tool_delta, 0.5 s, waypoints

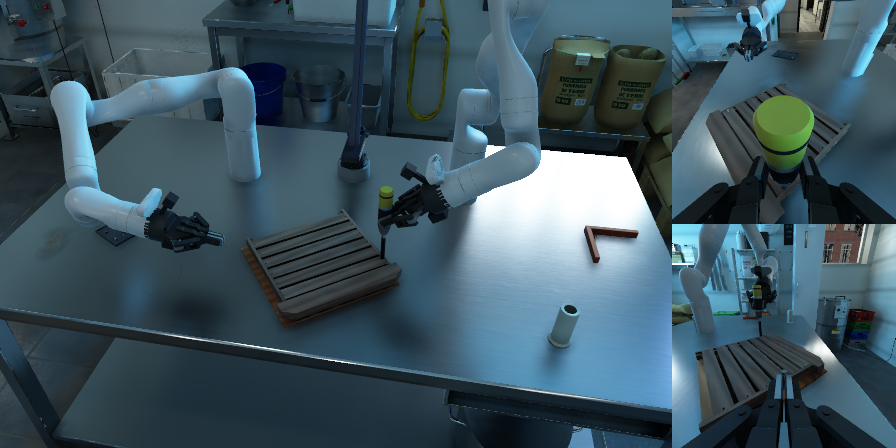R -285 787 964, 97 16 -18, -19 0 -98, 2. L 121 741 989, -79 59 20, 25 1 97, 31. Camera 914, 0 61 79, 100 0 0

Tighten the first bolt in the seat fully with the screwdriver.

R500500500500500500498 L496501502500500500469
